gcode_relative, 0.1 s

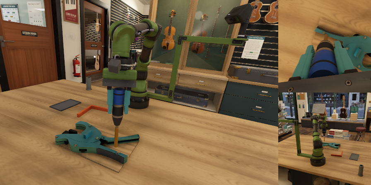R 500 127 196, 12 7 -99, 50 -86 0, 37. Camera 854 318 388, -89 -32 -31, -37 93 9

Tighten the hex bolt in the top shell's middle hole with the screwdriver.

G91 G1 X-4.6 Y-18.3 Z2.0 A0.0 B0.0 C0.0 S1.0
